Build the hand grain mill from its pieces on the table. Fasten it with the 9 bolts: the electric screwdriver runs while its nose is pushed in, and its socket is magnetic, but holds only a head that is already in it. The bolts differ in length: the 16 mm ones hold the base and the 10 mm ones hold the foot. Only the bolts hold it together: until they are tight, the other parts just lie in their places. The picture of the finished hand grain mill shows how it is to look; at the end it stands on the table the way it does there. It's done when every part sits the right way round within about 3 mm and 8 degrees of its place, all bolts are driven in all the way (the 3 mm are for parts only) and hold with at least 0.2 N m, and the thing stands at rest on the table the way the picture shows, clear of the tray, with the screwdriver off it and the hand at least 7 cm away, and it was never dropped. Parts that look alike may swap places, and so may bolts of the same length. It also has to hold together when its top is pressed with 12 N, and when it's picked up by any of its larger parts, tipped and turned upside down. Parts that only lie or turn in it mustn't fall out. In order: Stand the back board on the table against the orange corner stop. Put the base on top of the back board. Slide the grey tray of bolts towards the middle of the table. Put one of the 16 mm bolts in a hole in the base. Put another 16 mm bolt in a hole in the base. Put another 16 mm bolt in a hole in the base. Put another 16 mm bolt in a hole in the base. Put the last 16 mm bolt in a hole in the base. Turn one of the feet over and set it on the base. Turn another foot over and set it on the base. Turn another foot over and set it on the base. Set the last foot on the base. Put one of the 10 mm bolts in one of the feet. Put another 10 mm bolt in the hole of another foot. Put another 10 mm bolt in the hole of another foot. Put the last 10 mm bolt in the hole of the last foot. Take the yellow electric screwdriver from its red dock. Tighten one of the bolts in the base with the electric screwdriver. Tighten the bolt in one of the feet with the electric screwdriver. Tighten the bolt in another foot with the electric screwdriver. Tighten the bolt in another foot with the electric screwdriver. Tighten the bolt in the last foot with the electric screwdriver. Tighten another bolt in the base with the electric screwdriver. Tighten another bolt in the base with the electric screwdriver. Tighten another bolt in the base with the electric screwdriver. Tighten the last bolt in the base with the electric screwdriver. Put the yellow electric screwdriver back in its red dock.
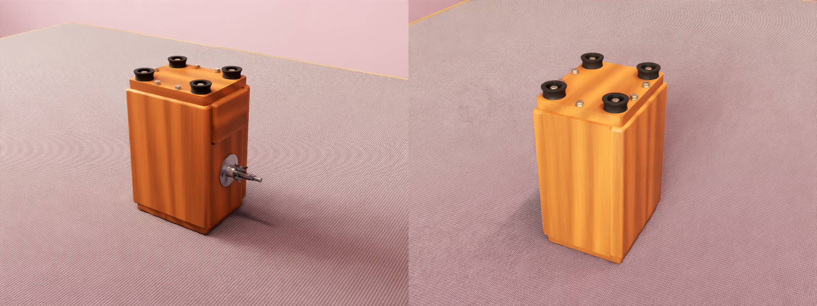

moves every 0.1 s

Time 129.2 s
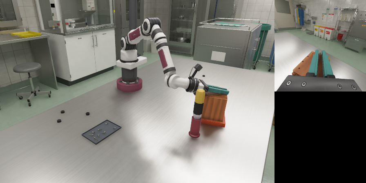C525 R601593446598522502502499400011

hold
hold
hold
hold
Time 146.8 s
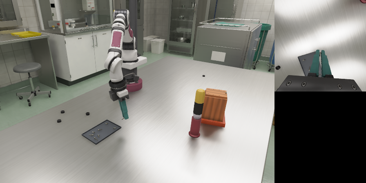C525 R490616432518598510547500412006

R552475517509502483500
R553475517509502484500
R553477517508501484500
R554477516508501484500
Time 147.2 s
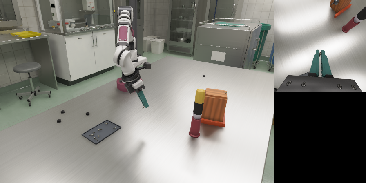C525 R513605439539590520545500410006

R555477515508502483500
R555477515508502483500
R554478516508502483500
R554478518508502484500
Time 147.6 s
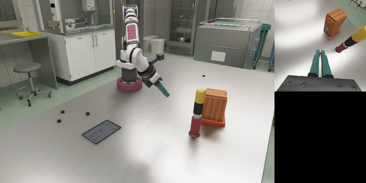C525 R537595445559576528542500409006

R554478518508502484500
R555478516507502483500
R555481514507502482500
R556485511508503482500
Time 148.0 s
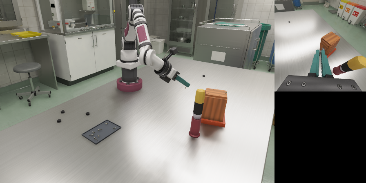C525 R560586452575557533540500409006

R556490508508503482500
R556495506507503483500
R554499504506503484500
R548502503505503486500
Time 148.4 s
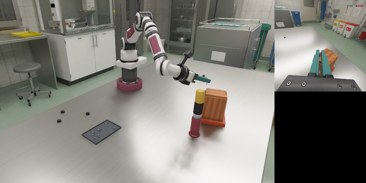C525 R584583455587533536538501408006

R538504502504503489500
R525506502503502492500
R514508501502501495500
R507510501
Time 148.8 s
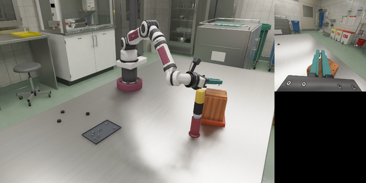C525 R596585456591520536536501407006

R502510500
R501509500
R501506500
R500503500
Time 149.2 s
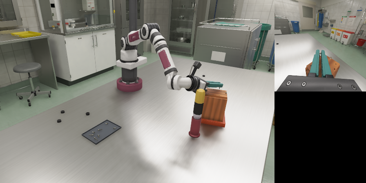C525 R597589456591520536536501407006

hold
hold
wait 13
R501501500
hold
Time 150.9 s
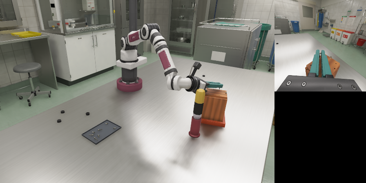C525 R597589456591520536536501407006

R500501501
R500501501
R500501500
R500501500
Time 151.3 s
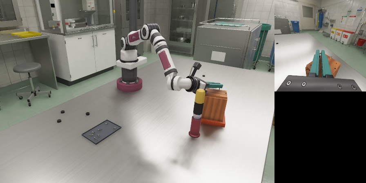C525 R597590456591520536536501407006

hold
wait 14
R500501500
R500502500
R500503500
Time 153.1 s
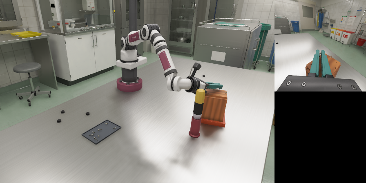C525 R597590456591520536536501407006

R500504500
R500504500
R500503500
R500503500
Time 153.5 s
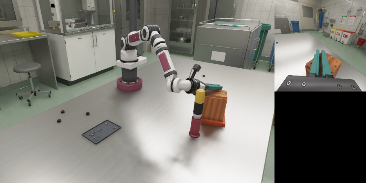C525 R597592457591520536536501407006

hold
R500502500
hold
R500501500501500500514
